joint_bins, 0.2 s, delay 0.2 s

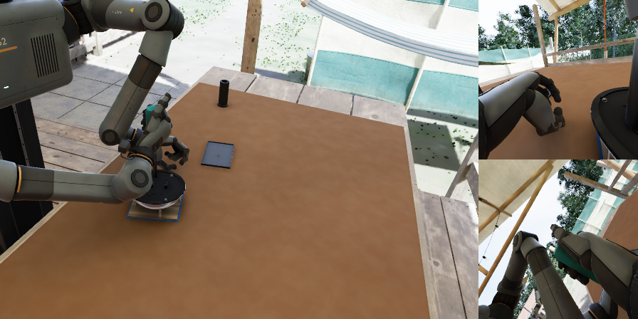R joints 55 37 -82 84 16 67 145, 437 90 1023, -82 45 36, 53 83 17, 0, tips 71 93 78, 24 39 90, 6 27 75, -12 25 69. L joints 100 28 -131 116 -140 96 13, 481 181 797, 64 3 -77, -44 -81 -40, 2, tips 17 -33 108, 25 -59 109, 6 -44 75, -13 -40 67. Torso joints 598. Base. Camera 1050 -610 1478, -36 76 -55, 87 48 10

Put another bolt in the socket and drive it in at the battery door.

128 128 128 128 128 128 128 0 128 128 128 128 128 128 128 128 128 128 128 128 128 128 128 128 128 128 128 3 128 128 128 128 128 128 128 128 128 128 128 128 128 128 128 128
